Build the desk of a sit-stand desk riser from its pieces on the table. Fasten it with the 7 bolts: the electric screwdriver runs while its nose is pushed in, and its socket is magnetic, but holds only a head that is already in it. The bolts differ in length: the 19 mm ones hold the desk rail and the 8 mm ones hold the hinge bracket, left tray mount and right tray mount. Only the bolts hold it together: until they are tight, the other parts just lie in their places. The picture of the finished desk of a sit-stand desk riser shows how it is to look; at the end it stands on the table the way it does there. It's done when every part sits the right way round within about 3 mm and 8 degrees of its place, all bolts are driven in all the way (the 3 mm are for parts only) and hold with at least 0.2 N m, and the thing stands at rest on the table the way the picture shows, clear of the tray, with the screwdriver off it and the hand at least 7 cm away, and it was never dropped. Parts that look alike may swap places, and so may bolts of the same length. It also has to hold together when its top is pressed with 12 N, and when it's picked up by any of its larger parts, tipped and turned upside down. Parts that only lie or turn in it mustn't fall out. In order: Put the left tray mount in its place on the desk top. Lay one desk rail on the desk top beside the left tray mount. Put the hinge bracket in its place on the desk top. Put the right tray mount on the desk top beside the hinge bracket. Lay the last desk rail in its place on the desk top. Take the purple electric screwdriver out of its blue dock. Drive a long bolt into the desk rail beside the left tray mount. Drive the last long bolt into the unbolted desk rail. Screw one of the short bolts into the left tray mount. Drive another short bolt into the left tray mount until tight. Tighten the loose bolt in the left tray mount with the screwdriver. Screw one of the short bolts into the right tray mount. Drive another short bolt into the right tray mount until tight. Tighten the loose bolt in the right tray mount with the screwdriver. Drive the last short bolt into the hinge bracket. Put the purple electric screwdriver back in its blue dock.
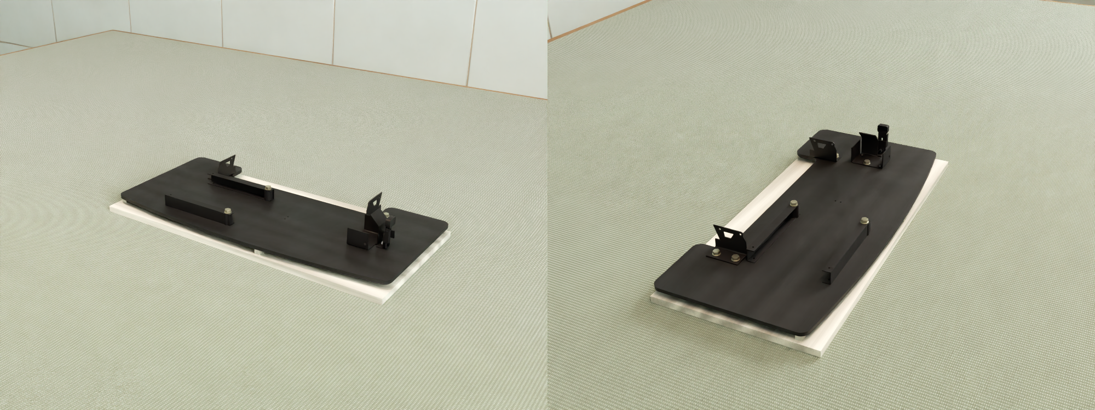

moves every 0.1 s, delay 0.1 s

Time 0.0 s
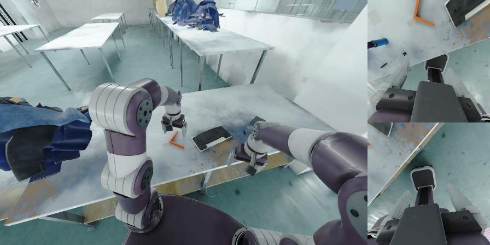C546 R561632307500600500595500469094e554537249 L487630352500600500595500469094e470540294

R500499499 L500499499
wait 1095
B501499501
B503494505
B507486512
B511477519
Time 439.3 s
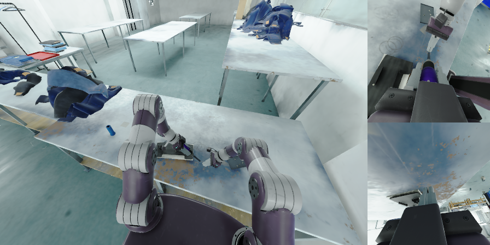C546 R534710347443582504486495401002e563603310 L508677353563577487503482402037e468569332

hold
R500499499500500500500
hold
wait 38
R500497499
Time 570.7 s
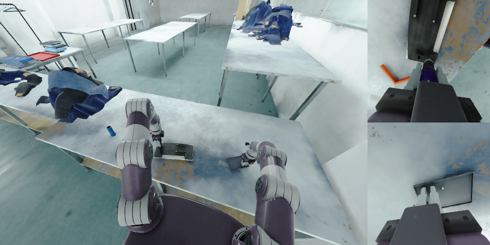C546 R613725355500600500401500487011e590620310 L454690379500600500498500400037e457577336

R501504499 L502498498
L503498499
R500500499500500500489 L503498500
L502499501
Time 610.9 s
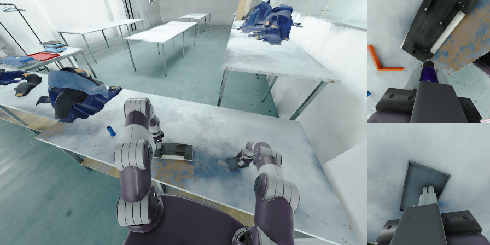C546 R608727356500600500565500424002e586621310 L454690375499600500534500406037e457575335

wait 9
L500500499
L500502499
L500503499
L501504499
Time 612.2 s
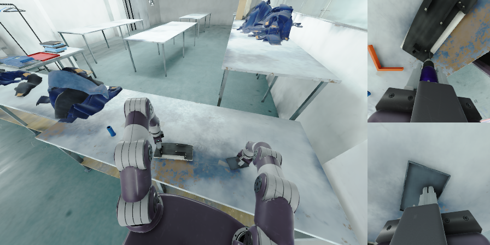C546 R608727356500600500565500424002e586621310 L454690375500600500534500406037e457576335

hold
L500503499
hold
hold
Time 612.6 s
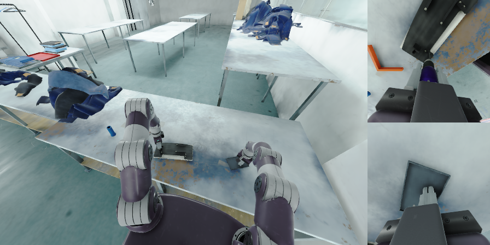C546 R608727356500600500565500424002e586621310 L454691375499600500534500406037e457576336

hold
hold
hold
hold
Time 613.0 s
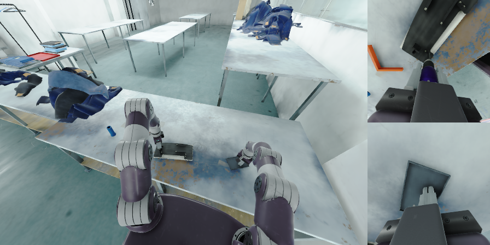C546 R608727356500600500565500424002e586621310 L454691375499600500534500406037e457576336

L500503499
hold
hold
hold
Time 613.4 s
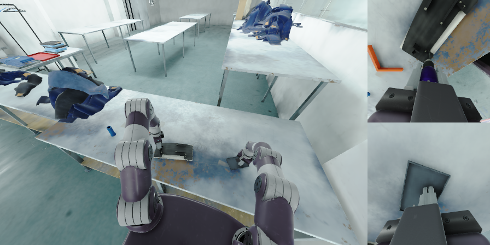C546 R608727356500600500565500424002e586621310 L454691375499600500534500406037e457576336

hold
hold
hold
hold
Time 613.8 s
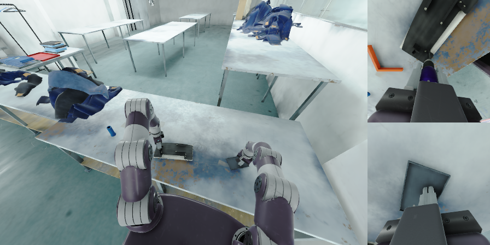C546 R608727356500600500565500424002e586621310 L454691375499600500534500406037e457576336

hold
hold
L500503499
hold
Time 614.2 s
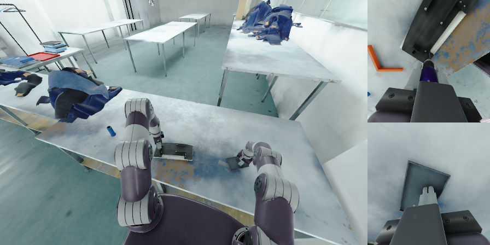C546 R608727356500600500565500424002e586621310 L454691375499600500534500406037e457576336

hold
hold
hold
L500502498
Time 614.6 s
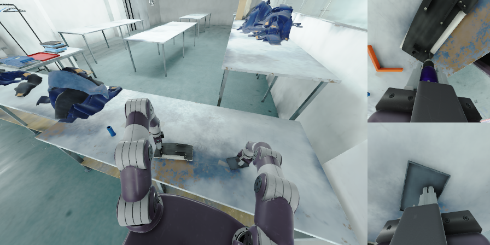C546 R608727356500600500565500424002e586621310 L454691375499600500534500406037e457576336

hold
hold
hold
hold
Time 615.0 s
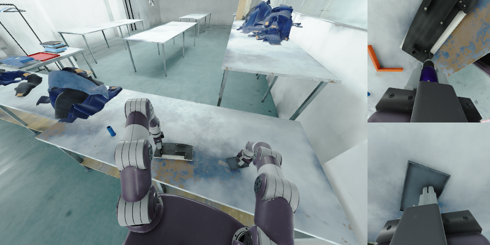C546 R608727356500600500565500424002e586621310 L454691375499600500534501406037e457576336

hold
hold
hold
hold
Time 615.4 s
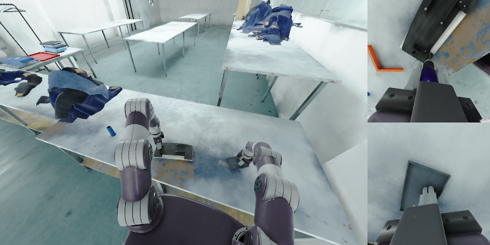C546 R608727356500600500565500424002e586621310 L454691375500600500534501406037e457576336

hold
hold
hold
hold
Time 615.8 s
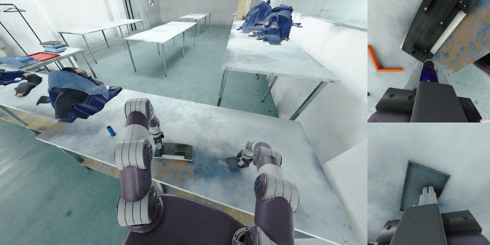C546 R608727356500600500565500424002e586621310 L454691375500600500534501406037e457576336

hold
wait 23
L500500499
L499499499500500499500
L497499499500500497500
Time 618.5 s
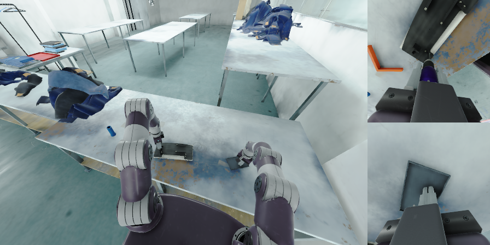C546 R608727356500600500565500424002e586621310 L454691375500600500534500406037e457576336

L494500500500500496500
L492501500499500495500
L490501500499500494500
L489501498500500494500
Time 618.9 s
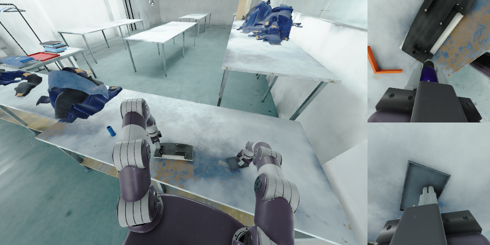C546 R608727356500600500565500424002e586621310 L451691376510599499534496406036e451577336

L488501497501500494500
L488502497501500494500
L488502496501500494500e484504502
L488502496502499494500
